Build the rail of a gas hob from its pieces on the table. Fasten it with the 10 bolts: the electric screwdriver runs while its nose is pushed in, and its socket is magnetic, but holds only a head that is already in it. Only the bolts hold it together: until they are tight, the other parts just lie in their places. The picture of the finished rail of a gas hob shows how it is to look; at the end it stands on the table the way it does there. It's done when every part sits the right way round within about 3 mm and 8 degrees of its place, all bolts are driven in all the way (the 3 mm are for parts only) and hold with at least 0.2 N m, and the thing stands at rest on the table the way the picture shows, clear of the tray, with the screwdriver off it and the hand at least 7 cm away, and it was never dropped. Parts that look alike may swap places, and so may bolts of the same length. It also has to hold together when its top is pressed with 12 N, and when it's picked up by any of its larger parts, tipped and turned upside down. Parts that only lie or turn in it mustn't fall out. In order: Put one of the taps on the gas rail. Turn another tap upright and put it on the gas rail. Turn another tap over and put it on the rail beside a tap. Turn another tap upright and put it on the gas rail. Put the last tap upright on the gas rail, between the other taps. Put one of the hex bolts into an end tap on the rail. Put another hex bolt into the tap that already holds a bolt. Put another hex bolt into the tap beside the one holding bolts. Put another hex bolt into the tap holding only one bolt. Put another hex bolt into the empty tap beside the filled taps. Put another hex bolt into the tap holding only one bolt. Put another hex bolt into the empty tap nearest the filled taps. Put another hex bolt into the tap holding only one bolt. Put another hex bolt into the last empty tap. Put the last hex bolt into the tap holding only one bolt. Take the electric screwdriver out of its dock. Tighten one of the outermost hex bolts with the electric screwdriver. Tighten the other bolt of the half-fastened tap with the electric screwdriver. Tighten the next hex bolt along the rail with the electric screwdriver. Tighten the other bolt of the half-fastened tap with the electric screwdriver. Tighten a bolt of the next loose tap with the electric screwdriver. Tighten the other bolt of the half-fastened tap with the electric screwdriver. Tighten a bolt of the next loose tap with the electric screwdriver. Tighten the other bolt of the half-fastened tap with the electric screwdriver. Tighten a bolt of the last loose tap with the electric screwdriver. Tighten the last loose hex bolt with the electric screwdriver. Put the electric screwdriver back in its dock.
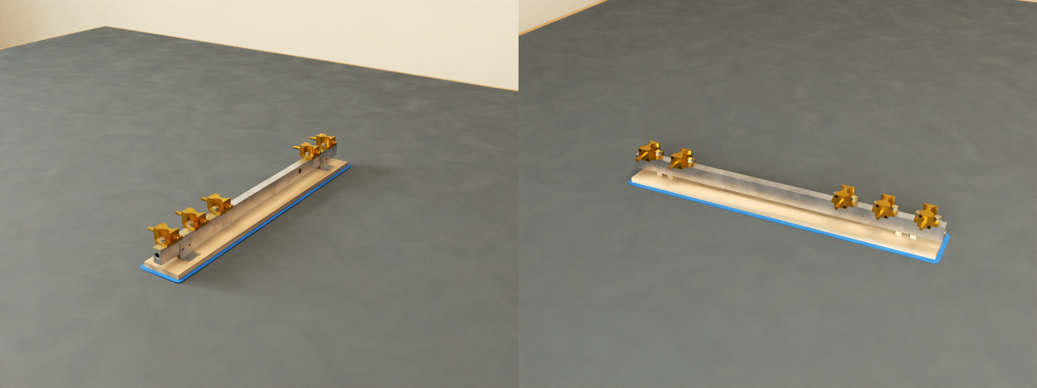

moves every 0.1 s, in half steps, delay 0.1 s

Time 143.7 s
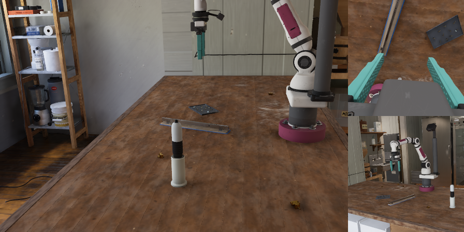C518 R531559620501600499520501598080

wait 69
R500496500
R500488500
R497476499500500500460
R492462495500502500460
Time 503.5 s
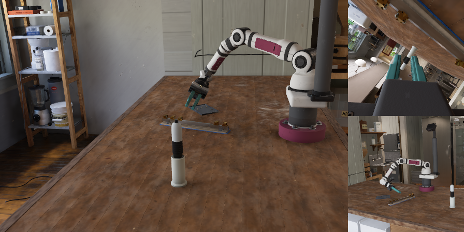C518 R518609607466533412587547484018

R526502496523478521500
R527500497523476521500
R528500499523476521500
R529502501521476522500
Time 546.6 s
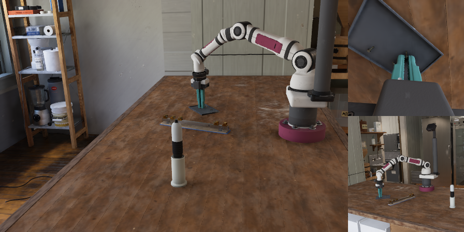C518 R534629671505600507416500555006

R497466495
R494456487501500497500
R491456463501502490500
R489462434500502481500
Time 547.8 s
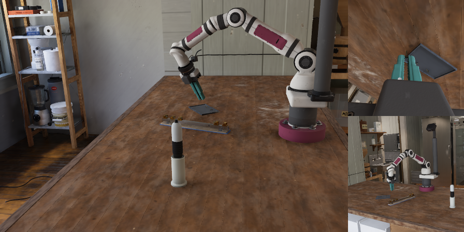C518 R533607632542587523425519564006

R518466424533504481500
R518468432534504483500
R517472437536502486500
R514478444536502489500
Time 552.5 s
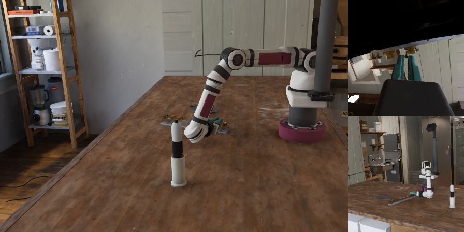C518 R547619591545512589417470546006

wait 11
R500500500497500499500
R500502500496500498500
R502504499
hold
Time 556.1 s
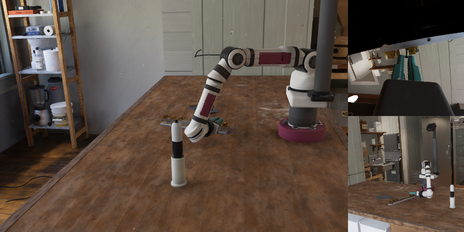C518 R547619591545513588416472547006

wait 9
R497500499
R497502499
R500506500
hold
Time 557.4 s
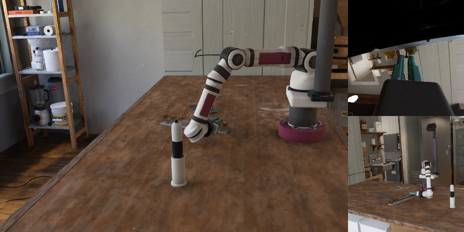C518 R547619591545513588416472547006

hold
hold
hold
R500500500500500500506
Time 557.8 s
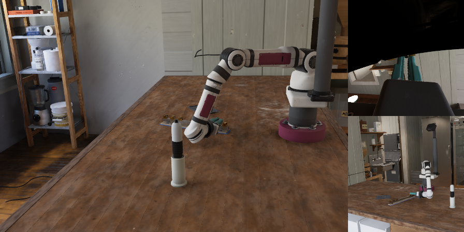C518 R547620591545513588416472547006

hold
hold
R500498500499500498500
R500494500497500495500
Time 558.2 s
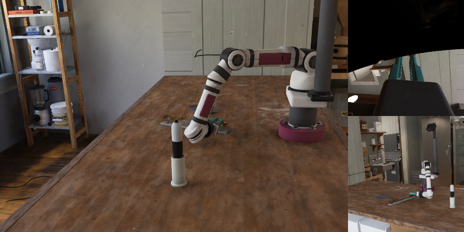C518 R547620591545513588416472547012

R500492500494500487500
R500492500492498479528
R500492500488498474500
R498492501487498473500
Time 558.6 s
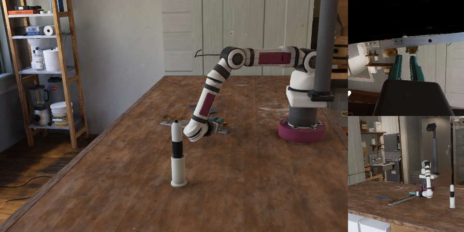C518 R547618591546513588413483547021

R498494501490500478500
R500496500496500486500
R500498500498500494500
hold
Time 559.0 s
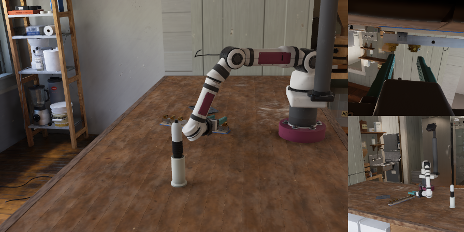C518 R547617591547511587412498548040

hold
hold
hold
hold
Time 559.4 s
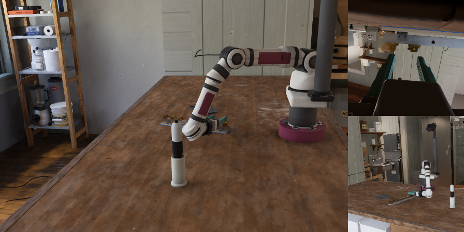C518 R547617591547511587412498548040

hold
hold
hold
hold
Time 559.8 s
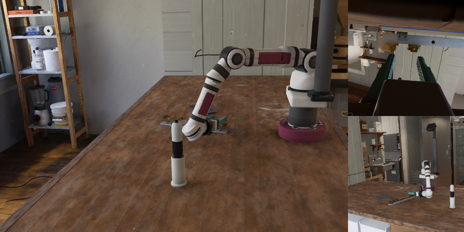C518 R547617591547511587412498548040

hold
hold
hold
hold
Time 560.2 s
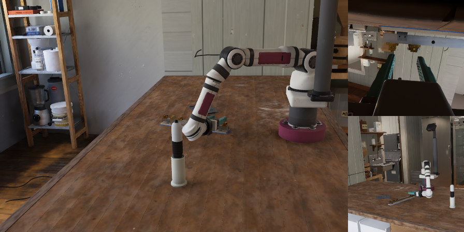C518 R547617591547511587412498548040

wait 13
R500494500
R501484497
R497472499497500499478
R490462504493502500500
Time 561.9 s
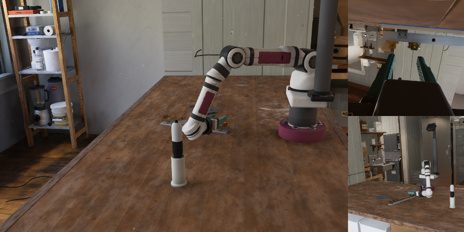C518 R547615591547512587412498548040

R475468509487506501500
R456484516478510502500
R443500522470510505500
R438506525465508508500
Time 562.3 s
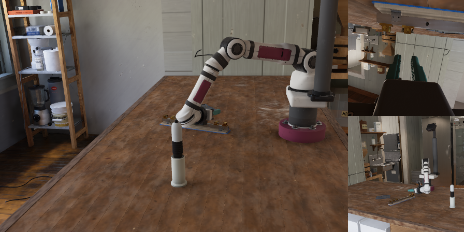C518 R542610592550521584414503551018

R436508529463504509500
R433506536463502512500
R435504546461500510500
R438504556460498509500
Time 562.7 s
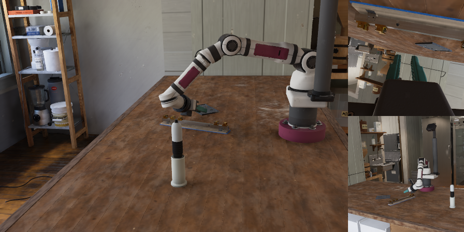C518 R529611598552544573416511554018

R451504564461496506500
R462504571463494505500
R474506578462490503500
R485508581463488502500
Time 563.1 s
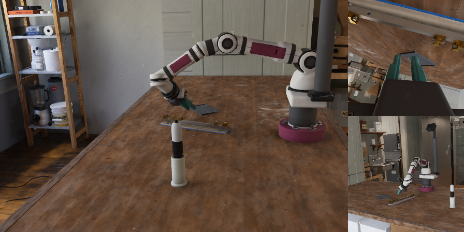C518 R518611611550565558415522548018

R496512583463486502500
R507514586463484502500
R515516590463482502500
R520518591464482504500
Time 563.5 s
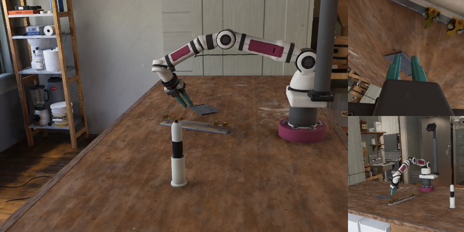C518 R517613628544579542411532533018

R527518592467482507500
R538516590468480509500
R545516590471480511500
R550516589474480514500
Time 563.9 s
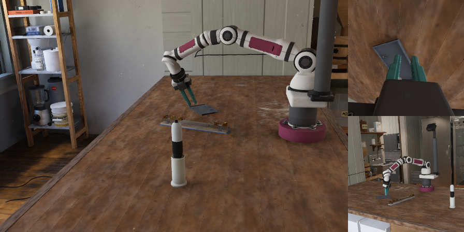C518 R523617647537589526407535513018

R549518588477480517500
R543518582484482515500
R535516570490484514500
R531514552493488512500
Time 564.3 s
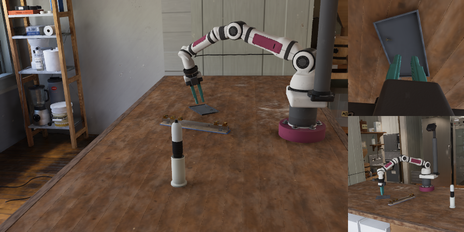C518 R533620665524596515403525494018

R524512534496492509500
R517512523499496506500
R511514514499498503500
R505512508
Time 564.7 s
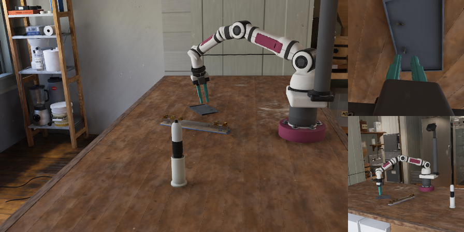C518 R539623674517598512402518487018

R501508502
R500504500
hold
hold
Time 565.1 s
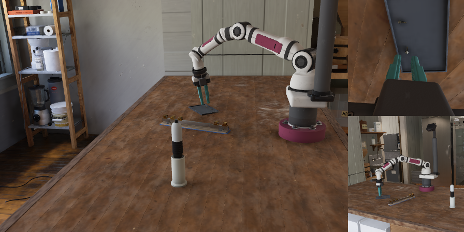C518 R539625675516598512402518487018

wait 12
R500500500500500500493
R500502500
R503504501
R503506501
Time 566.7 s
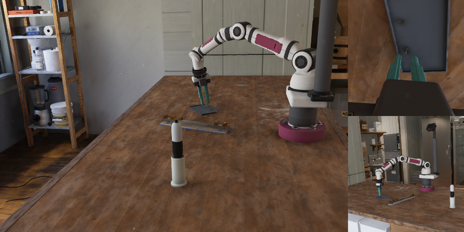C518 R539625675516598512402518487012

R502506499
R499508498
R499510498
R500510500
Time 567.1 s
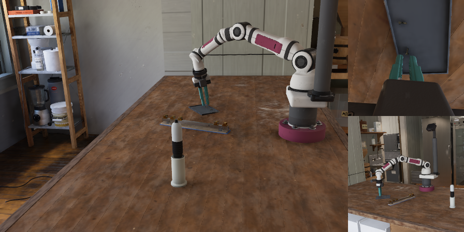C518 R540627675516598512402518487011

R500508500
R500506500
R500506500
R500506500
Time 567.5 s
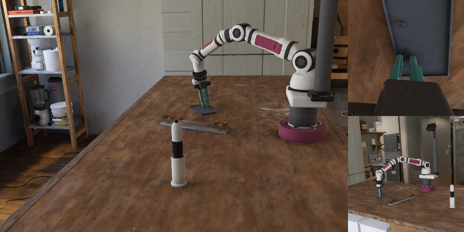C518 R540628674516598512402518487011

hold
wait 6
R500504500500500500497
hold
hold
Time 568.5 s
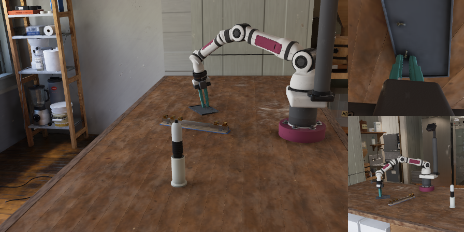C518 R540629674516598512402518487011

R501504502500500500497
R503504501500500500497
hold
hold
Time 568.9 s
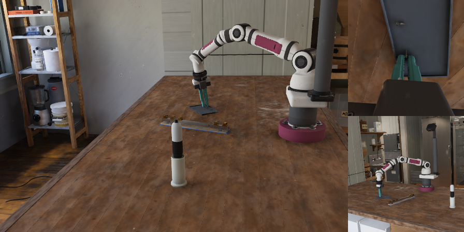C518 R539629675515598512402517487006

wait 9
R503502501
R503492501
R502478499
R498460497
R491454486501502497500
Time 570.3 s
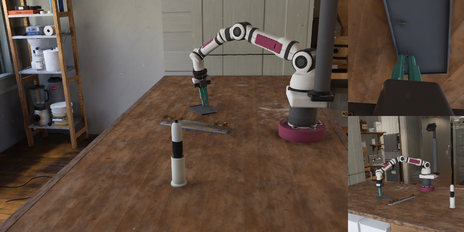C518 R540626674516598512402517487006

R474462462504506491500
R459476439506510484500
R452484421513514483500
R455486415515516483500
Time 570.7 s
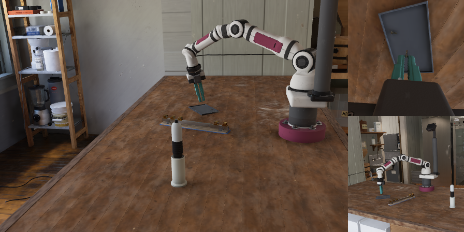C518 R533619665523596515403525492006

R458488408518516484500
R458488408522516486500
R461486409526516488500
R465484408527516490500
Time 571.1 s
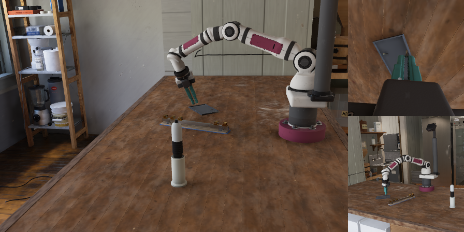C518 R524616647536590526407535508006

R472484404531516492500
R477486401532516494500
R485488403533514496500
R495490406536514496500
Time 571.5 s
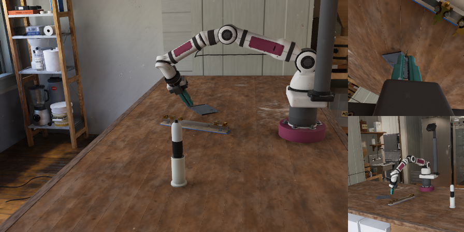C518 R519613626544580541410535526006

R506492413536512496500
R517494418536510496500
R527494426535506495500
R537496431536504494500
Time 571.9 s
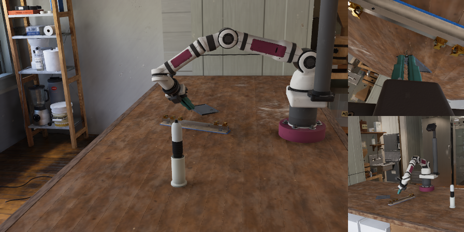C518 R520611608549566557413528541006

R549498436535504492500
R561502442534502490500
R568500454535498487500
R570496465535496487500
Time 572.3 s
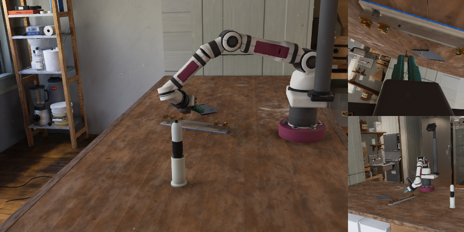C518 R531611596552547571415521548006

R567492471535496487500
R565490475535494487500
R556488481531494490500
R547492484526494493500
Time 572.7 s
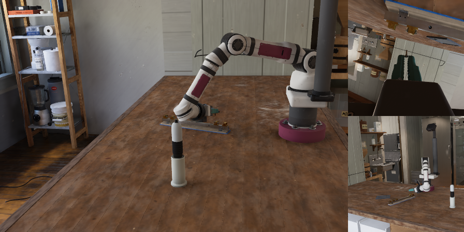C518 R544609589550523583414515548006

R532506491517496494500
R519518497510498496500
R510522501503500498500
R504520502
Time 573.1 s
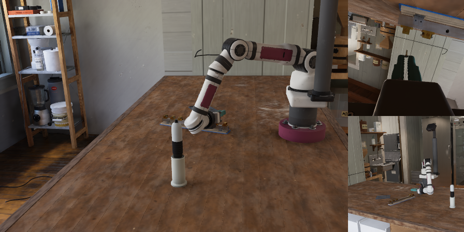C518 R550611588548512587412512547006

R499516503
R499512503500500500500
hold
hold
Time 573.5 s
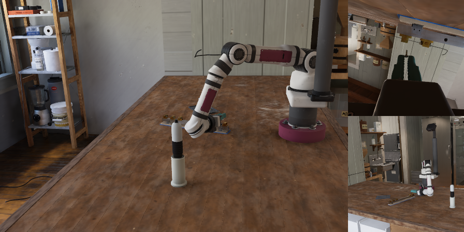C518 R550614588548511587413512547006

hold
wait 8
R500502500
R499504498
R500508500
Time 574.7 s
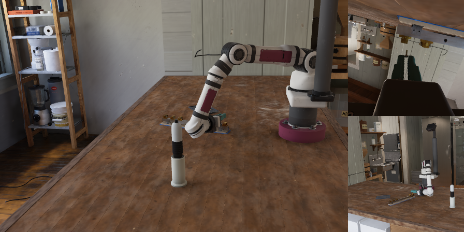C518 R550614588548512587412512547006

R501510502
R498510501
R497512499
R497512499
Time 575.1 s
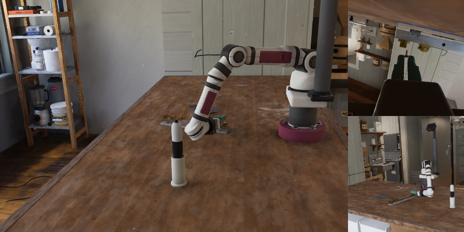C518 R550616588548511587413512547006

R498512501
R499510503
R501508502
hold
